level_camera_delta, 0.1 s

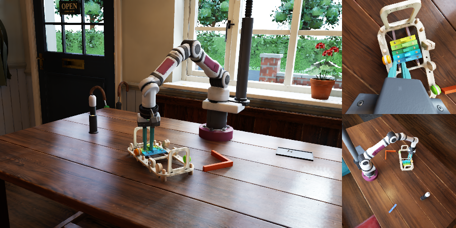R -75 405 1084, -1 98 22, 98 -3 19, 12. Camera 471, 1 24 97, 100 -3 0

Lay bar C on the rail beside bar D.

R485466516499496497500
